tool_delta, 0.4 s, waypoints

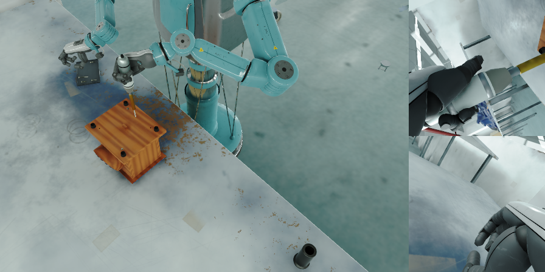R -523 953 1042, -33 93 -13, -94 -32 6, 3, tips 17 34 106, 18 60 107, 6 44 74. L -237 678 658, -49 36 -79, 86 6 -50, 0, tips 66 -96 79, 21 -30 75, 5 -30 61. Base. Camera 1042, 1 80 59, 100 -1 0

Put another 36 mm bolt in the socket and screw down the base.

R464491504513476541501t500500500i500500500m500500500 L507544500503501502500t499500500i501500492m500495495 B500500500
